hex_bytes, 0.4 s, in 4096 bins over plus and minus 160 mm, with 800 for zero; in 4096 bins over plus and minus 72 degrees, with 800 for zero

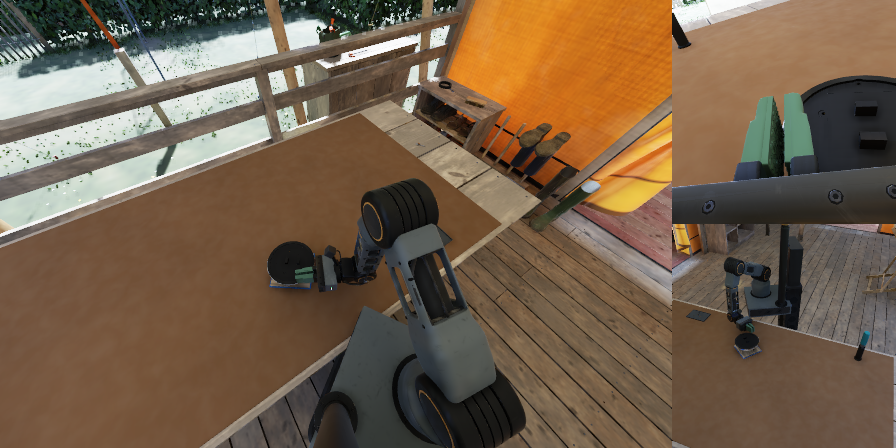R -105 633 243, -99 1 -14, -14 -1 99, 6. Base. Head 25 56. Camera 736, 0 83 56, 100 0 0

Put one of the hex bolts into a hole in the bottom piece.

7E884280E800800800FFC800800800800800
